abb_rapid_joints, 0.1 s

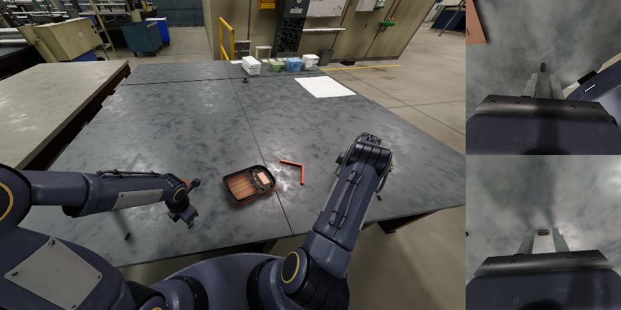R joints 36 52 -28 47 10 68 -5, 451 -654 26, 1 -1 -100, 75 66 0, 38. L joints -23 21 -2 130 -28 41 -3, 318 123 74, 0 0 -100, -73 -68 0, 24. Torso joints 430. Base. Head -9 46. Camera 52 -14 685, 68 -11 -72, -16 -99 0
T_ROB_R: MoveAbsJ [35.6,51.7,-28.1,47.5,9.8,68.0,-4.7], vmax, fine, tool0;
T_ROB_R: g_MoveTo 37.9;
T_ROB_L: MoveAbsJ [-22.8,20.6,-1.9,129.6,-28.3,40.7,-2.6], vmax, fine, tool0;
T_ROB_L: g_MoveTo 24.1;
Set_torso [430.0];
Set_base [0.0,0.0,0.0];
Set_head [-9.1,46.0];

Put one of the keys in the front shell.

T_ROB_R: MoveAbsJ [35.8,52.3,-28.1,47.0,10.0,67.9,-4.2], vmax, fine, tool0;
